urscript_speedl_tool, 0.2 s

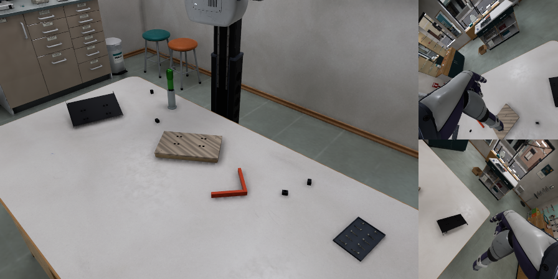R -571 224 1646, 0 100 0, -48 0 -88, 72, tips 15 -12 123, 15 105 124, 6 44 74, -10 40 66, -21 39 59. L -286 218 1244, 0 100 0, 48 0 88, 72, tips 15 12 123, 15 -105 124, 6 -44 74, -10 -40 66, -21 -39 60. Base. Camera 856, 0 59 81, 100 0 0

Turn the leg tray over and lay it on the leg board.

speedl(in_tool([0.000, 0.000, 0.000, 0.00, 0.00, 0.00]), a=5) # right
rq_move(63) # right
set_thumb([0.000, 0.000, 0.000]) # right
set_index([0.000, 0.000, 0.000]) # right
set_middle([0.000, 0.000, 0.000]) # right
set_ring([0.000, 0.000, 0.000]) # right
set_little([0.000, 0.000, 0.000]) # right
speedl(in_tool([0.000, 0.000, 0.000, 0.00, 0.00, 0.00]), a=5) # left
rq_move(64) # left
set_thumb([0.000, 0.000, 0.000]) # left
set_index([0.000, 0.000, 0.000]) # left
set_middle([0.000, 0.000, 0.000]) # left
set_ring([0.000, 0.000, 0.000]) # left
set_little([0.000, 0.000, 0.000]) # left
set_base([-0.069, -0.288, 0.12])
